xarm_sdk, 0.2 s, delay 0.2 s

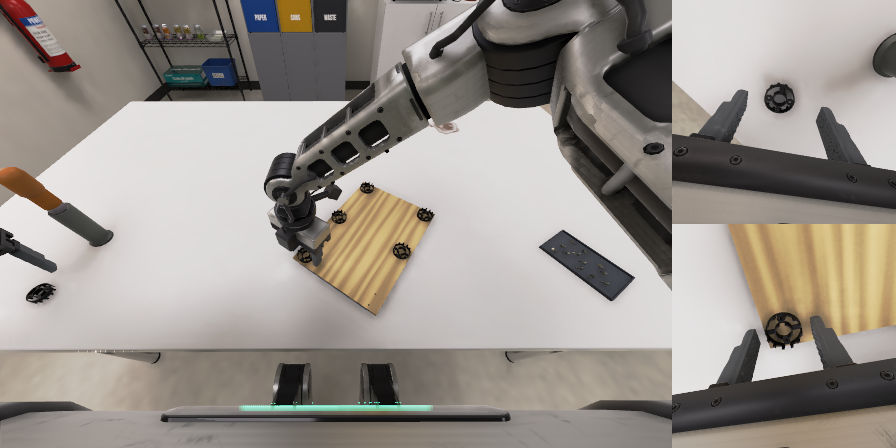R 370 67 23, 1 0 -100, -58 -81 0, 56. L 293 600 51, 0 0 -100, 69 -73 0, 76. Base. Head 0 52. Camera 115 0 451, 62 0 -79, 0 -100 0
right.set_servo_cartesian([369.7, 67.3, 22.8, -180.0, -0.4, -35.6])
right.set_gripper_position(436)
left.set_servo_cartesian([293.2, 599.6, 51.4, -179.8, -0.1, 43.4])
left.set_gripper_position(589)
base.move(0.0, 0.0, 0.0)
head.move(-0.1, 52.0)

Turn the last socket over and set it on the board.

right.set_servo_cartesian([369.7, 66.7, 27.8, -180.0, -0.5, -35.6])
left.set_servo_cartesian([290.3, 598.9, 45.1, -180.0, 0.1, 43.4])
left.set_gripper_position(567)
base.move(-0.2, 0.0, 0.0)
head.move(0.0, 51.9)
